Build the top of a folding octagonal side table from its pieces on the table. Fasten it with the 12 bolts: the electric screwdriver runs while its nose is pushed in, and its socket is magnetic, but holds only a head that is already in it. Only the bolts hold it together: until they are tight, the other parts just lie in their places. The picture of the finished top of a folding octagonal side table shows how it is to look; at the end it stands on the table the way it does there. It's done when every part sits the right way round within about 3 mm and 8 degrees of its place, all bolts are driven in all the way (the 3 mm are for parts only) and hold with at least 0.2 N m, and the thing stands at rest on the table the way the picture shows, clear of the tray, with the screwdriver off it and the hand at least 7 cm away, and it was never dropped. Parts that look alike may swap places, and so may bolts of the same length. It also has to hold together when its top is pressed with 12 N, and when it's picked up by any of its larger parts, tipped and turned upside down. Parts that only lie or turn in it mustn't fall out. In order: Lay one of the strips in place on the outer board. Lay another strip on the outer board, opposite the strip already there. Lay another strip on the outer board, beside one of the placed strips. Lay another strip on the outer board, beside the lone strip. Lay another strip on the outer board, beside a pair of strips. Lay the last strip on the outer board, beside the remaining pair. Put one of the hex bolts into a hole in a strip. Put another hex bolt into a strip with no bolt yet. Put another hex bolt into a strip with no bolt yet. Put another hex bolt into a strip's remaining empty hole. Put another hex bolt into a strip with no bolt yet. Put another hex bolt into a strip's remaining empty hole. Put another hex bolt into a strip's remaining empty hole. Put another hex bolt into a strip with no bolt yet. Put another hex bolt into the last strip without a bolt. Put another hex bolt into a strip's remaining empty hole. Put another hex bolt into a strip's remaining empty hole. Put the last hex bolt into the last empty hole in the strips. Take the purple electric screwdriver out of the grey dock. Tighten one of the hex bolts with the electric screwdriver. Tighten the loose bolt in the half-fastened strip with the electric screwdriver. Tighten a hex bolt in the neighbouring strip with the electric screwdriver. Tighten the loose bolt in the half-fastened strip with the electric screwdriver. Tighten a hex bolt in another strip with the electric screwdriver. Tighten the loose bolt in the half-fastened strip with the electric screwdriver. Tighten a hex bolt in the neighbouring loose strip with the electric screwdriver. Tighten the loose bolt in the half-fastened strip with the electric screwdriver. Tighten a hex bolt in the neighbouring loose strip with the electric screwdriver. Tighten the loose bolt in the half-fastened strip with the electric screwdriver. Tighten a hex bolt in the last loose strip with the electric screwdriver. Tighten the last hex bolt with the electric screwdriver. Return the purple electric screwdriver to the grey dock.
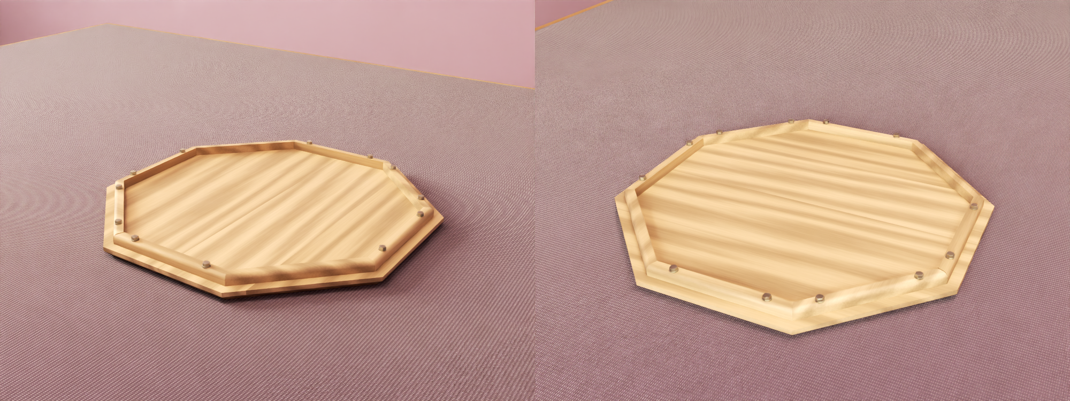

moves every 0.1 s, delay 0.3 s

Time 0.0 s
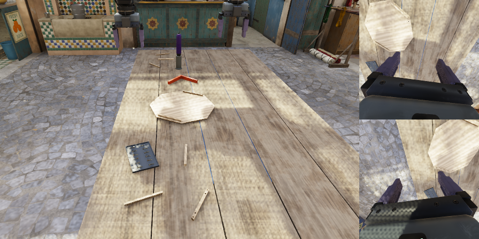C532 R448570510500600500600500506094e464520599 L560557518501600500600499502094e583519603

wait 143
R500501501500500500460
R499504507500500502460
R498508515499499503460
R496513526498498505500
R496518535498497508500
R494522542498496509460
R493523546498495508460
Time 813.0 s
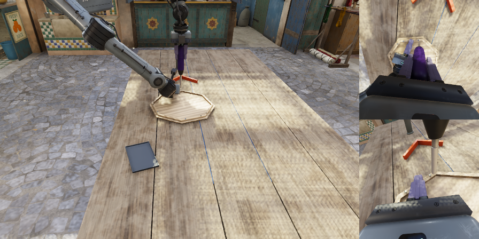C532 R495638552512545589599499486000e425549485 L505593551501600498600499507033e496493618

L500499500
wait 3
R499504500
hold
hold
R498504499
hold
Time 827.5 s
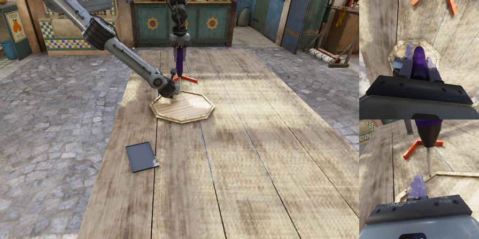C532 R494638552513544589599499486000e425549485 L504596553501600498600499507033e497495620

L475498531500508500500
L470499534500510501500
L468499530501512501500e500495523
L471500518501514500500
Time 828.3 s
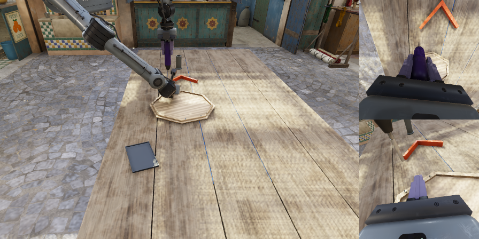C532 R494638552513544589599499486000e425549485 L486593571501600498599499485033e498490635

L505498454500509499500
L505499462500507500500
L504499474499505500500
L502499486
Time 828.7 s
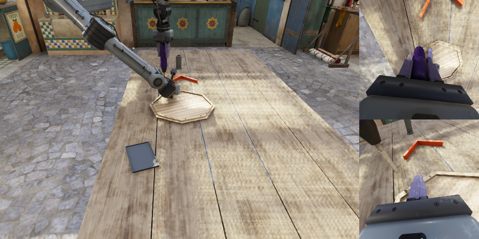C532 R494638552513544589599499486000e425549486 L483593557500600498593500464033e497490621

L500499494500501500500
L500499498
hold
hold
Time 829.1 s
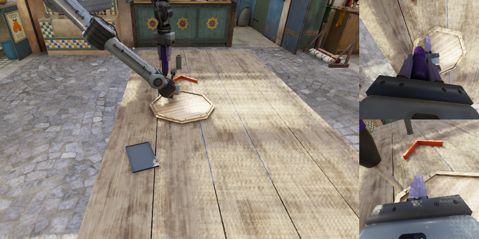C532 R494638552513544589599499486000e425549485 L485593544500600498590499457033e494491611

hold
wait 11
L500501501
L500502502
L500503503
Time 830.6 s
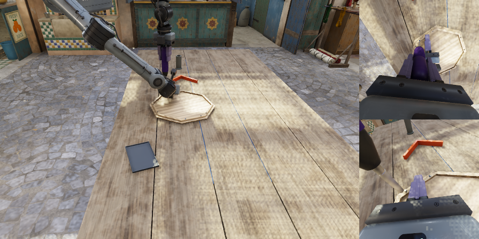C532 R494638552513544589599499486000e425549485 L485593544500600498590499456033e494491610

L501504503e500499501
L501505502
L500504502
L500503501
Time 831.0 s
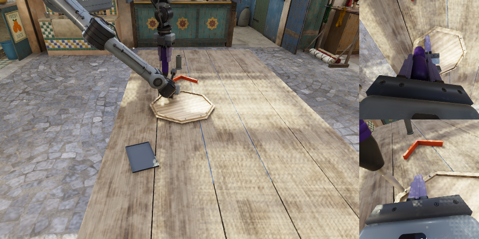C532 R494638552513544589599499486000e425549485 L485594544500600498590499456033e494491610

L500502500
L500502500
L499502501
L499502501
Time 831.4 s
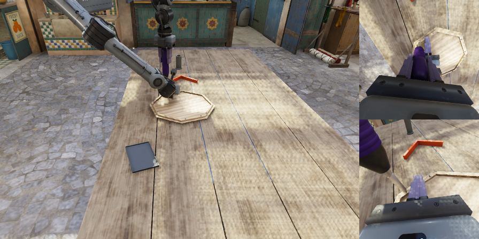C532 R494638552513544589599499486000e425549485 L486596545500600498590499457033e494492610

hold
L500503500
hold
L499502501
L499502501
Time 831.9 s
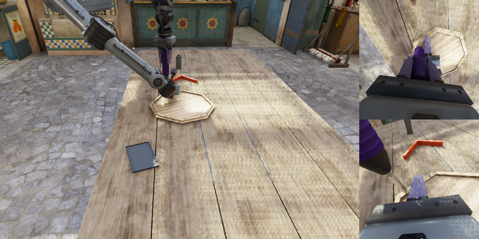C532 R494638552513544589599499486000e425549485 L486597545500600498590499456033e494492610

hold
L499503501
hold
L499503501
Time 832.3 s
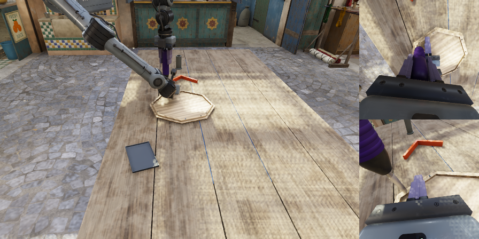C532 R494638552513544589599499486000e425549485 L486597545499600498590500456033e494493610

hold
hold
hold
L499502500
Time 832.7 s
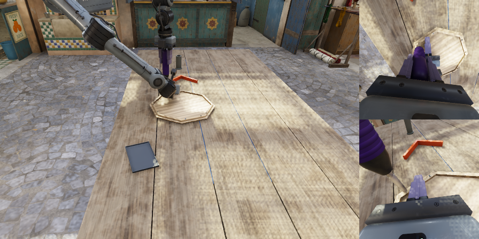C532 R494638552513544589599499486000e425549485 L486597545500600498590500456033e494493610

L499503500
hold
hold
hold
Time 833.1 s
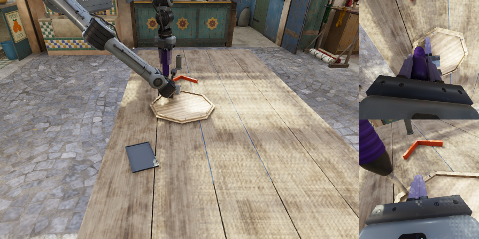C532 R494638552513544589599499486000e425549485 L486598545500600498590500456033e494493610

L499503500
hold
L499503501
hold
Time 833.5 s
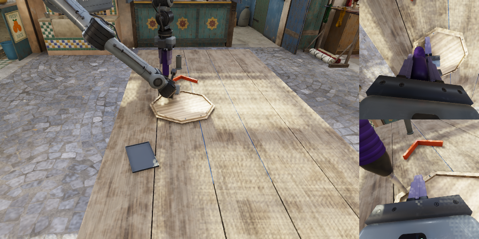C532 R494638552513544589599499486000e425549485 L486598545499600498590500456033e494493610

hold
hold
hold
hold
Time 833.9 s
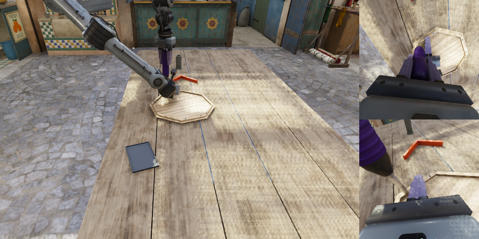C532 R494638552513544589599499486000e425549485 L486598545500600498590500456033e494493610

L499503500
hold
L499504501
hold
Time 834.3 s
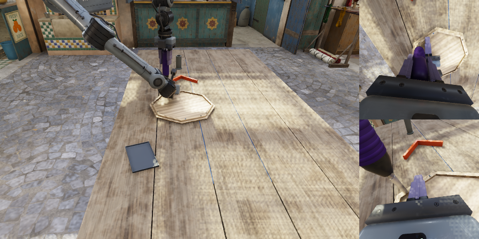C532 R494638552513544589599499486000e425549485 L486598545500600498590500456033e494493610

hold
hold
hold
hold
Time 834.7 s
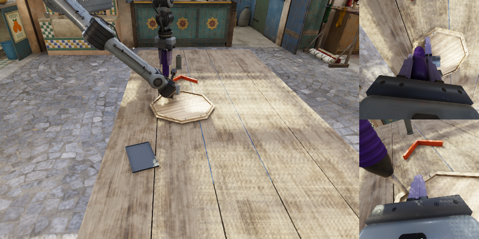C532 R494638552513544589599499486000e425549485 L486599545500600498590500456033e494494610

L499503501
L499504501
L499504500
hold
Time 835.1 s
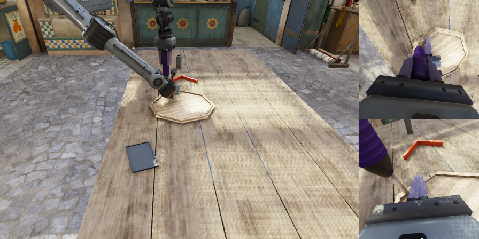C532 R494638552513544589599499486000e425549485 L486599545500600498590500456033e494494610

hold
R497506500
hold
hold
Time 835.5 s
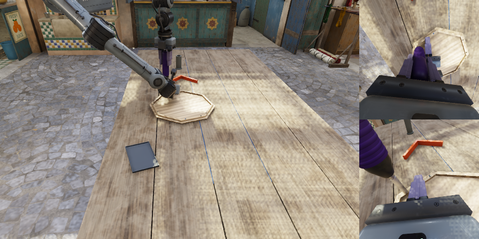C532 R495638552513544589599499486000e425549485 L486599545500600498590500456033e494494610

hold
hold
L499504500
hold
